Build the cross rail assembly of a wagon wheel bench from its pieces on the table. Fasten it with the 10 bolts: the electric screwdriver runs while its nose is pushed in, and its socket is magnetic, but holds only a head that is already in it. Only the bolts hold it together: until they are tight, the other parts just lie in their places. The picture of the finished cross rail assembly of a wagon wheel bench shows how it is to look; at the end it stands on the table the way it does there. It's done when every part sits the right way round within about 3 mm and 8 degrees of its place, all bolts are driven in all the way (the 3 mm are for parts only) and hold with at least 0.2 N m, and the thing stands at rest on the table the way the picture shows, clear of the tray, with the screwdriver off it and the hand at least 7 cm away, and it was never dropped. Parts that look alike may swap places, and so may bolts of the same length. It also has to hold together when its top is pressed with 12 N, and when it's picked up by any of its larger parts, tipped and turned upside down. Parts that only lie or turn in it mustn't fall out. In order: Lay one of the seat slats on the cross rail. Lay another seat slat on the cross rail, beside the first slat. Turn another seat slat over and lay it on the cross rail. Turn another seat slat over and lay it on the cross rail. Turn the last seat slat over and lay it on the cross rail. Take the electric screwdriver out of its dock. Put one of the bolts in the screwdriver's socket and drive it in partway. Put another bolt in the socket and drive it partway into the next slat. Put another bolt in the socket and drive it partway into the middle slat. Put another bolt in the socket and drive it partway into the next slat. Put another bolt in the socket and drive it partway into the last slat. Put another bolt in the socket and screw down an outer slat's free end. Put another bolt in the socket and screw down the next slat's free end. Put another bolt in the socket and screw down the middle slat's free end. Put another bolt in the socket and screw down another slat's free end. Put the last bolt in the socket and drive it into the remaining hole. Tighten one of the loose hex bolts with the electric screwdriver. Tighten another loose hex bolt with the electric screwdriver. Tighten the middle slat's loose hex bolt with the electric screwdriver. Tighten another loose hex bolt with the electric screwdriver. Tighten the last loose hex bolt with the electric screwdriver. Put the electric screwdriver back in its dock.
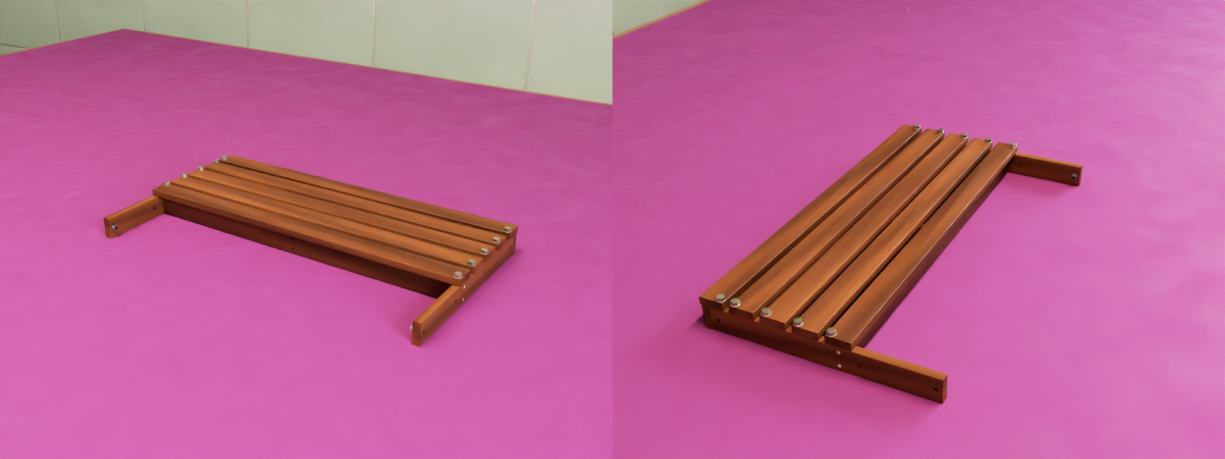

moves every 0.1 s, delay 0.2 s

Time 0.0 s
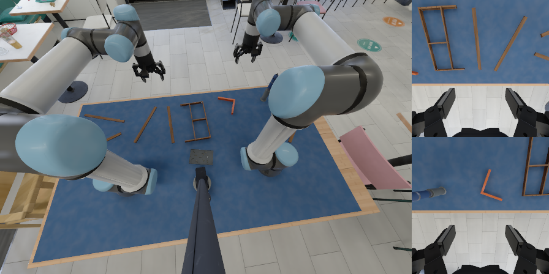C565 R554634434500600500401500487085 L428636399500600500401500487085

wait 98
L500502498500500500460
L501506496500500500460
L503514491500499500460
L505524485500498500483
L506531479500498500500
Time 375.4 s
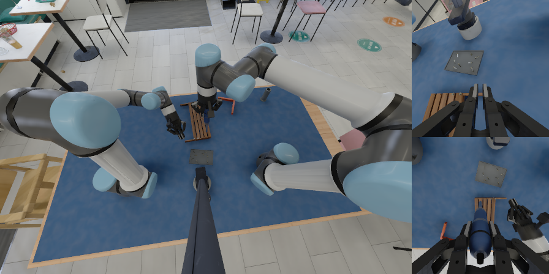C565 R499638347500600500402500482030 L460692340537569438408536486008

L493494484512512495500
L495495484512513495500
L497496484512514496500
L498497483512514496500
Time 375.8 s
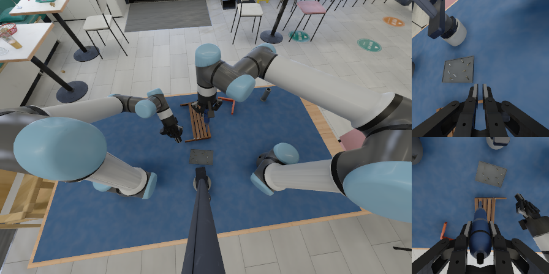C565 R499638347500600500402500482030 L457689333532578446411544511008

L501497483512513496500
L504498484512514497500
L507500484511515498500
L509502485510514498500
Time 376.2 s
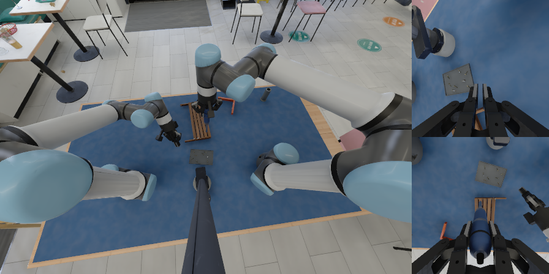C565 R499638347500600500402500482030 L457688326527585455419545537008

L511504487511514497500
L512505490511515498500
L514505492510515498500
L515506493510515499500
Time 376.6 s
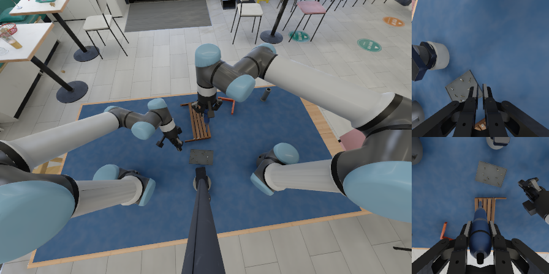C565 R499638347500600500402500482030 L461689320521591464431539561008

L516507495510515499500
L516507497510516499500
L517508498510516500500
L517508499509515500500
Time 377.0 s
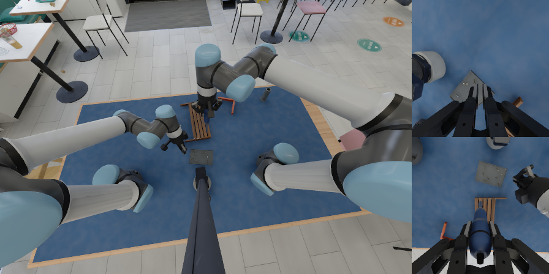C565 R499638347500600500402500482030 L468692317514596474449529581008

L518509500509516500500
L518509500509516501500
L519509500509516502500
L518509501508516502500
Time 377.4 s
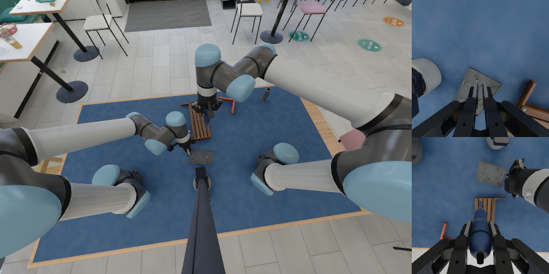C565 R499638347500600500402500482030 L475696317508598485470517594008

L517510501508516502500
L514509501507513502500
L512509501505511502500
L508508501503507501500
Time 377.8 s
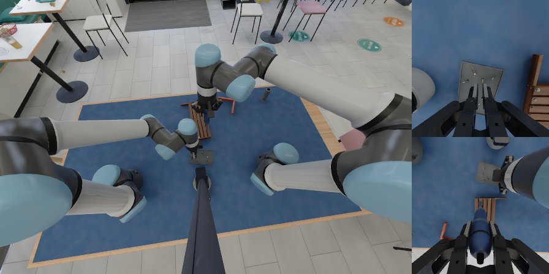C565 R499638347500600500402500482030 L483700317502600496493505600008

L505507500502504500500
L502505500501502500500
hold
hold
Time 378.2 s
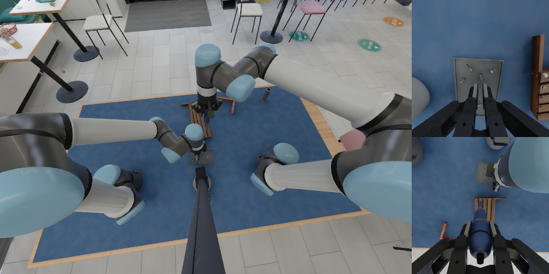C565 R499638347500600500402500482030 L486703318500600500503500600008

hold
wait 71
L499502500500500499500
L497504500500500498500
L497505500500499497500
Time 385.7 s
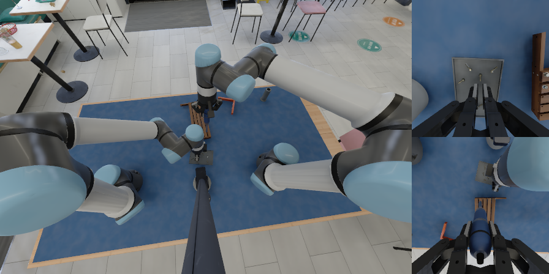C565 R499638347500600500402500482030 L486703318500600500503500600008

L497505500500499496500
L497505500500499497500
L498505500
L499504500
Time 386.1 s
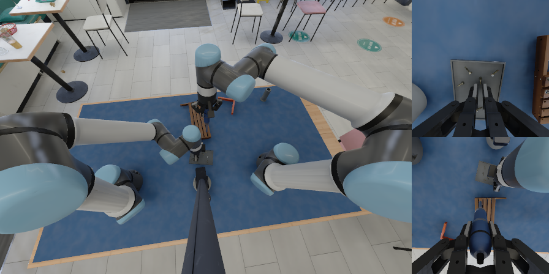C565 R499638347500600500402500482030 L485706318505600500502500600008

L500503500
L500503500
hold
hold
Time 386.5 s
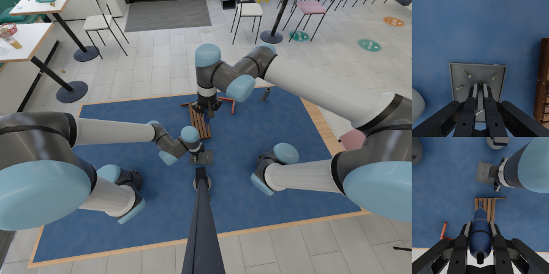C565 R499638347500600500402500482030 L484707318505600500502500600008

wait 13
L500501500500500500495
hold
hold
hold
hold
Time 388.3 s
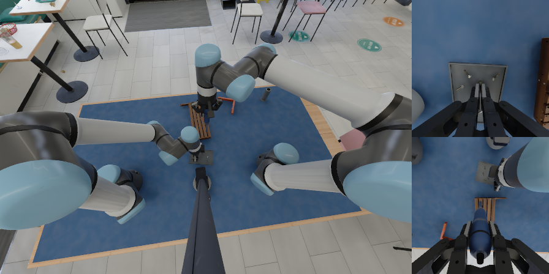C565 R499638347500600500402500482030 L484707318505600500502500600002

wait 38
L500498500
L500492500
L498486501499498499500
L496482501497495498500
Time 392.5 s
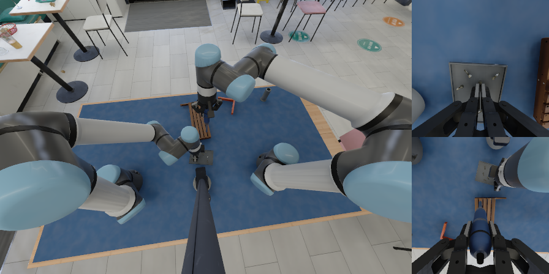C565 R499638347500600500402500482030 L484706318505600500502500600002

L493484502494491498500
L490487503492488498500
L489492504491486497500
L488494504490486497500
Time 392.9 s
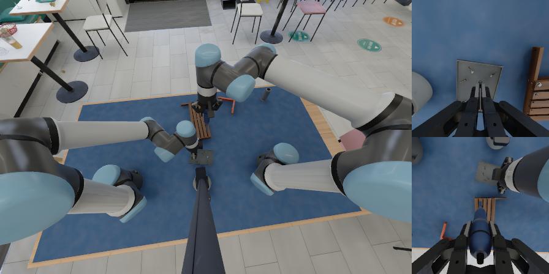C565 R499638347500600500402500482030 L481699318509599493489508599002

L488497504489486498500
L488498504489486498500
L488499504489486498500
L489499503489486499500
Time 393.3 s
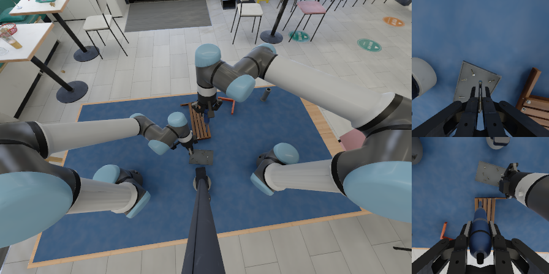C565 R499638347500600500402500482030 L476697320516597481469524592002

L489500504489486500500
L489500505489486500500
L489500506488487500500
L490499506488487501500
